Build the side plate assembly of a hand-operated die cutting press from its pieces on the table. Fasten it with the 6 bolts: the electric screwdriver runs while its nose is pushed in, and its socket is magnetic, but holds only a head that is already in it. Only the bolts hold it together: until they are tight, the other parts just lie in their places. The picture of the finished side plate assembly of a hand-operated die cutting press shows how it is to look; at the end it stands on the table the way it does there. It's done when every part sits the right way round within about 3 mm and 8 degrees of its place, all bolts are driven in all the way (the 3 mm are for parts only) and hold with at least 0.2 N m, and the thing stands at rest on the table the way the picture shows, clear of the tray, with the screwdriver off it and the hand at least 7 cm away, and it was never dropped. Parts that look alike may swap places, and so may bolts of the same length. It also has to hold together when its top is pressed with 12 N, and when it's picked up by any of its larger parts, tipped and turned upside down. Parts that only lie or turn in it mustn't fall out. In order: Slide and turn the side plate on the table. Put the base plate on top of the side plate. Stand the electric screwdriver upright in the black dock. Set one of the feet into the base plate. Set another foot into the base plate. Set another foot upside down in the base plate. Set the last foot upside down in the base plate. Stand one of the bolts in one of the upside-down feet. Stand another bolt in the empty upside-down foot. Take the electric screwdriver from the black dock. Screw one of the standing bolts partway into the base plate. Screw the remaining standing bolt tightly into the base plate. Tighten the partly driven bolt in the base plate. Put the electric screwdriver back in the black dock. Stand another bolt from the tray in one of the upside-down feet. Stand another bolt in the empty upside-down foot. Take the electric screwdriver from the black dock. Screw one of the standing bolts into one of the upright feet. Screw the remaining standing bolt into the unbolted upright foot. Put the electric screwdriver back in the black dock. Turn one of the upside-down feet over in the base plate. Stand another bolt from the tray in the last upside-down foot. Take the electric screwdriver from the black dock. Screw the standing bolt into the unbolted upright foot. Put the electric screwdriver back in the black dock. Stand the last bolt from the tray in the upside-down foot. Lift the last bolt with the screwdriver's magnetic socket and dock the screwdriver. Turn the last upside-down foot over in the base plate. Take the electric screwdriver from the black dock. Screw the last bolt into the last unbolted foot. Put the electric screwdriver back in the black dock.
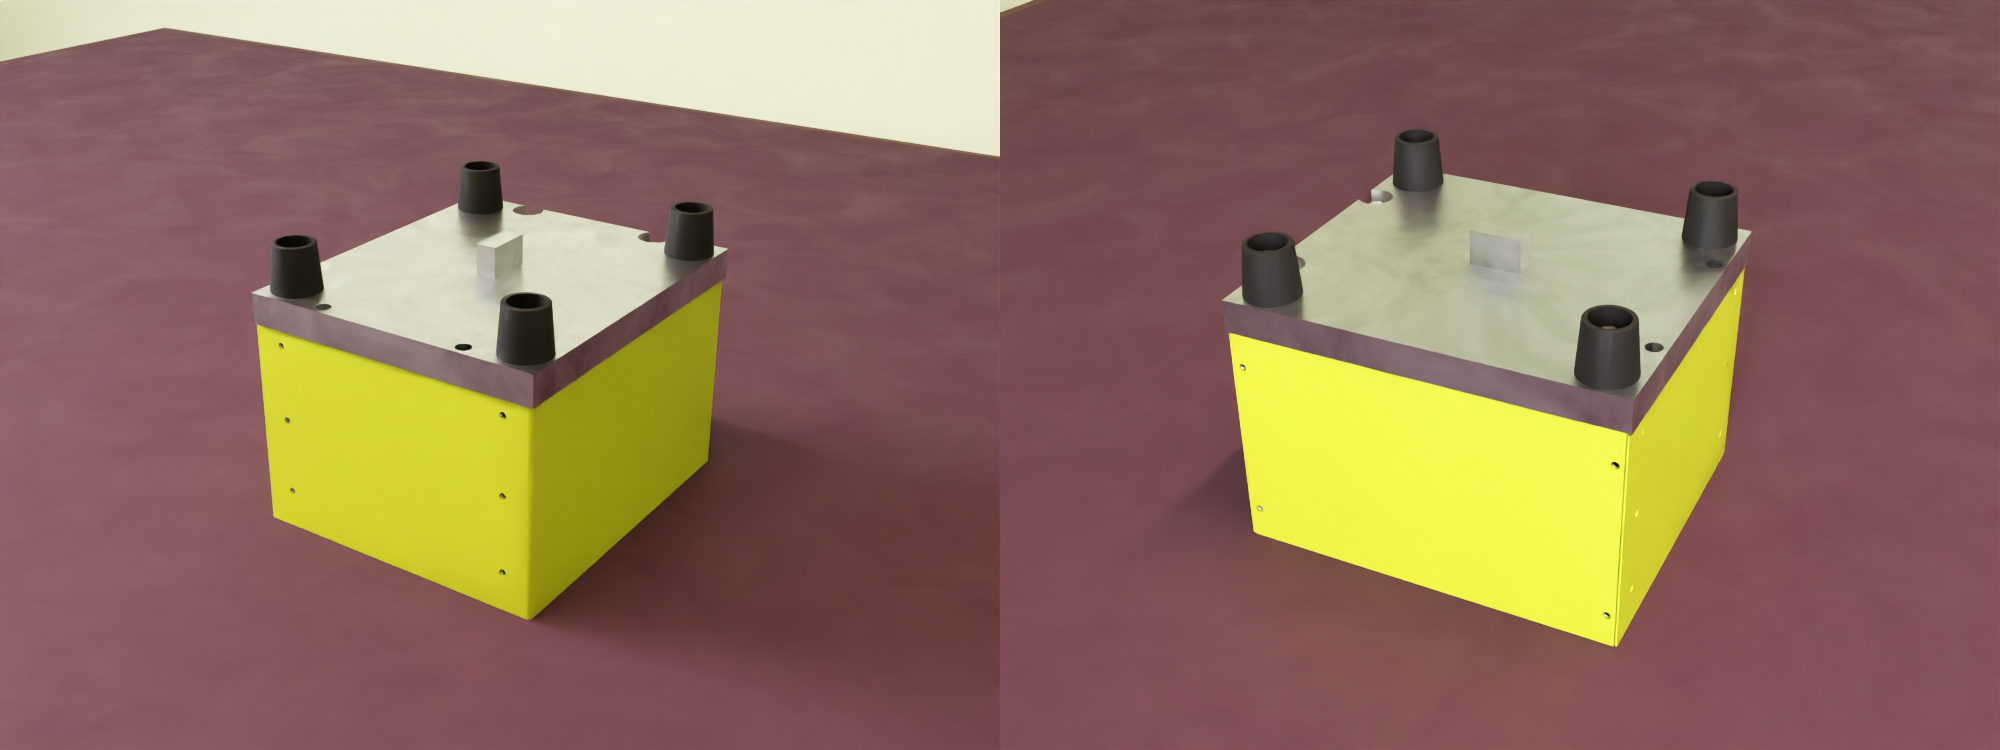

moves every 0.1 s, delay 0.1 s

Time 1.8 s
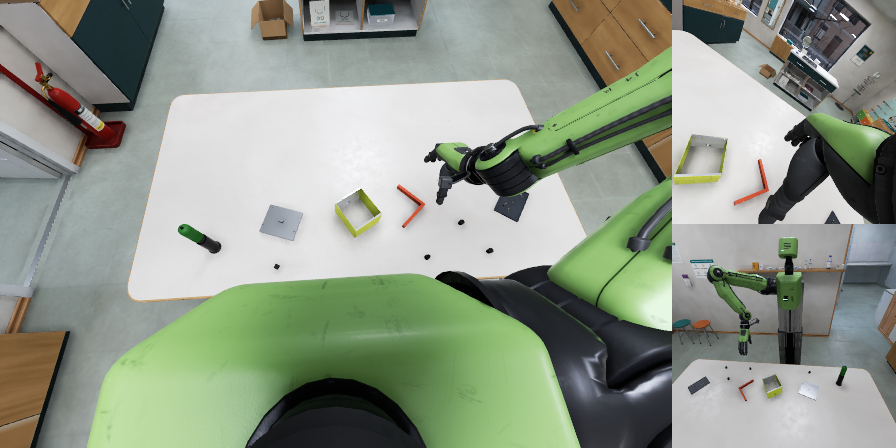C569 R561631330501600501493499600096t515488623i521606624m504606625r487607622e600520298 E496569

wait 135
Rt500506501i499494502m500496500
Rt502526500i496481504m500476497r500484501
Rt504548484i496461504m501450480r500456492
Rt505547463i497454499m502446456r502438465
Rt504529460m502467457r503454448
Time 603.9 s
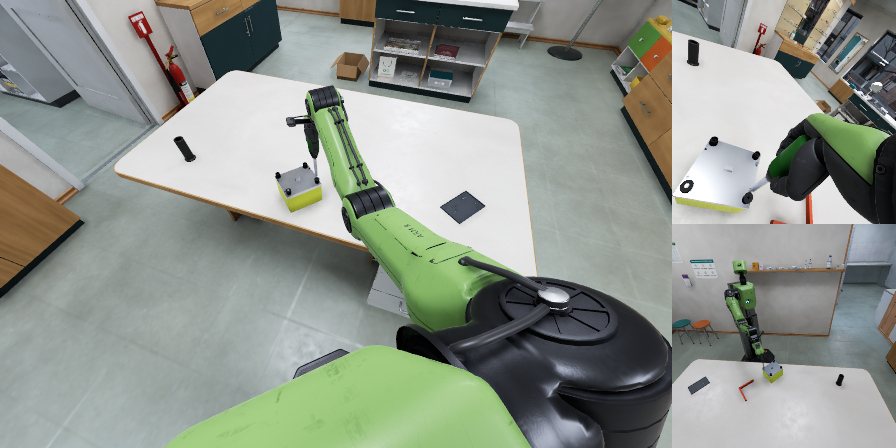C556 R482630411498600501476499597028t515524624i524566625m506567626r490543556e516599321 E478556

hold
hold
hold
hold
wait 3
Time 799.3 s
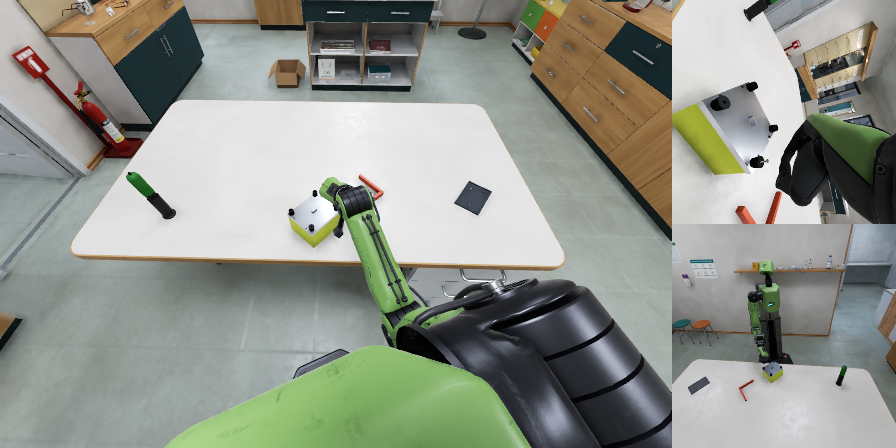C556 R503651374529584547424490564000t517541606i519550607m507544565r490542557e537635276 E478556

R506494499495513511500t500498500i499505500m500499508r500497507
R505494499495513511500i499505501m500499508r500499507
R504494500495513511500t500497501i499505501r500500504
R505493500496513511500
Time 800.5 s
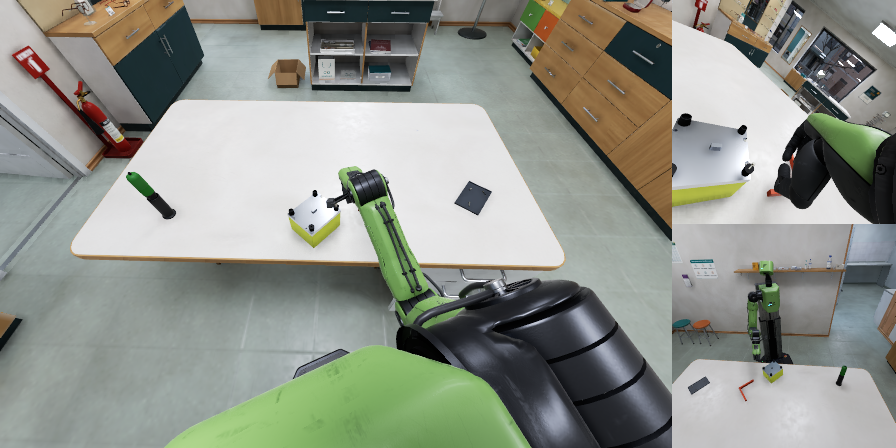C556 R509643373501598519482481596000t517536606i519558608m506543574r490540566e545633282 E478556

R506491501497514511500
R506491500498514510500i499501500
R506492500498514510500
R506492501498514510500i500501500
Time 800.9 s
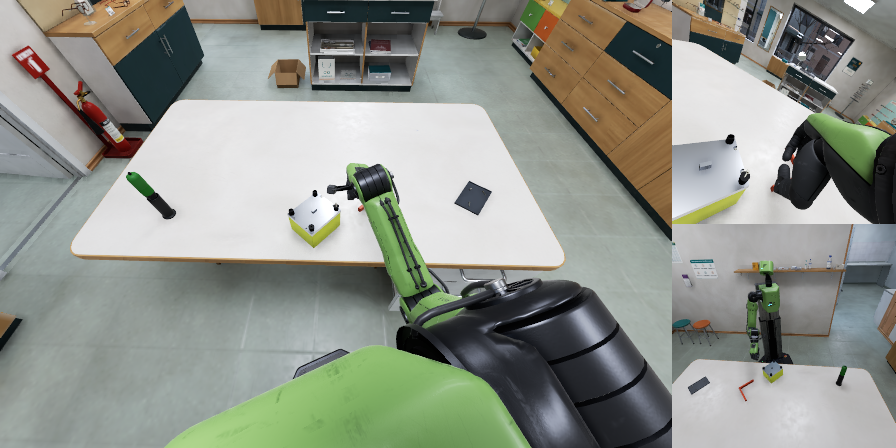C556 R511639373489598517505484599000t517536606i519558608m506543574r490540566e547632284 E478556

R505493501498513510500
R505493501498512509500
R505494501499509506500
R504496501499506504500
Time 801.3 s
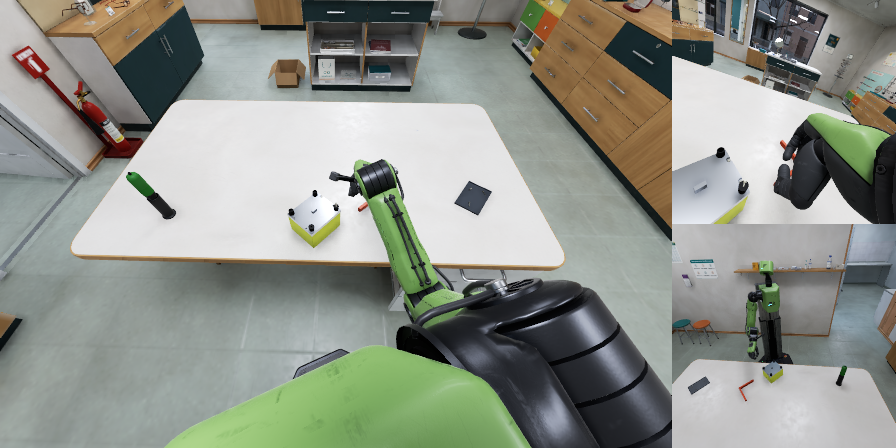C556 R513636373478596517526489596000t517536606i519559608m506543574r490540566e549631285 E478556

R502498500500503502500
R500500500500501501500
hold
hold
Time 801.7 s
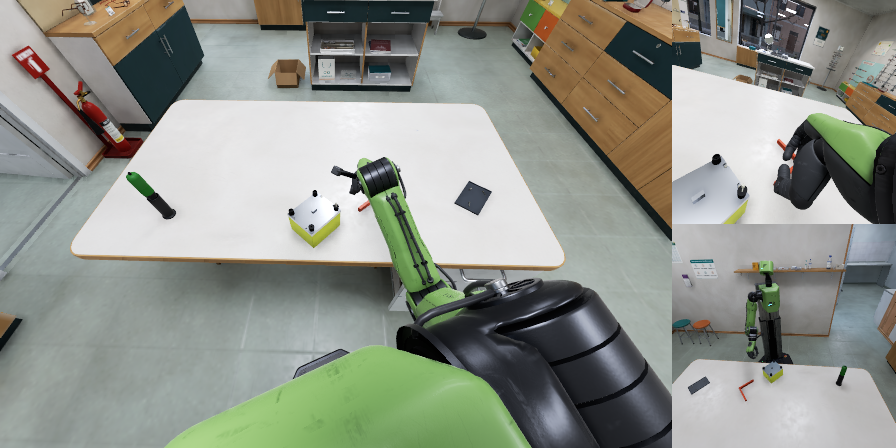C556 R514635373475595518532491594000t517536606i519559608m506543574r490540566e550630286 E478556

hold
R501500500 B503500498
R503500499500501500500 B512500492
R507500500500502499500 B524500485
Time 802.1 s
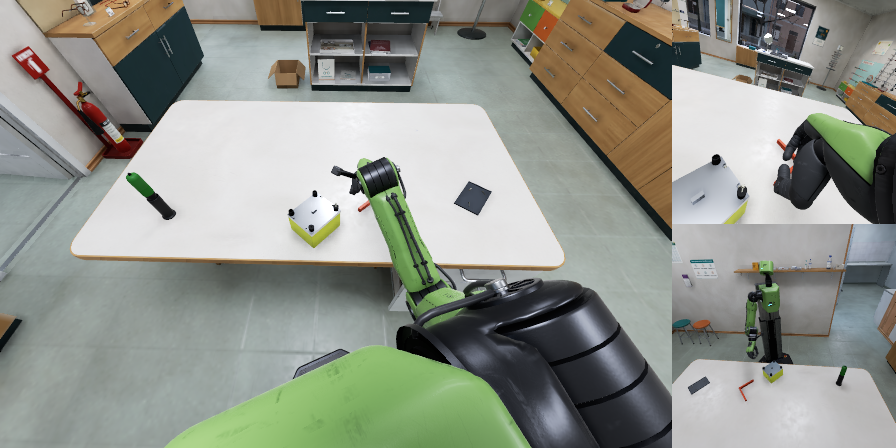C556 R514635374475595518532490594000t517536606i519559608m506543574r490540566e550630286 E478556

R511502501500503499500 B537499477
R513503502500504499500 B547499470
R513502500500504499500 B555498465
R511501499500503499500 B561498462
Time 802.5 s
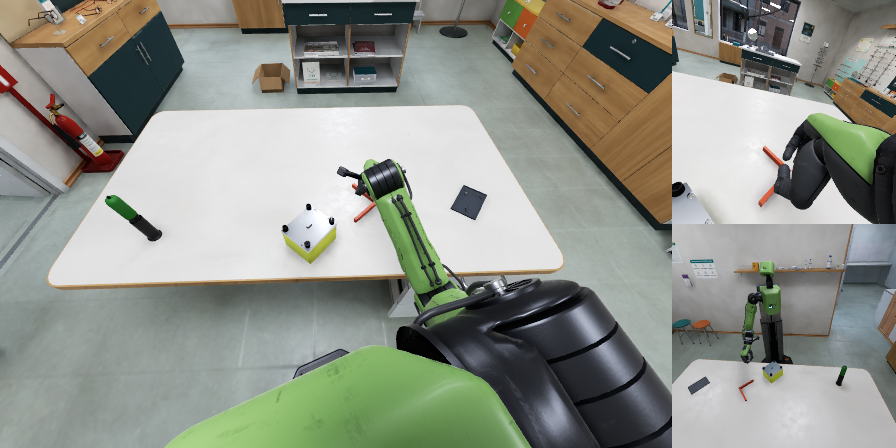C556 R519635373477595520536490593000t517536606i519559608m506543574r490540566e555630283 E478556

R509501498500503499500 B565497460
R506501500 B566497460
R504500501 B565498461
R501499500 B562498464
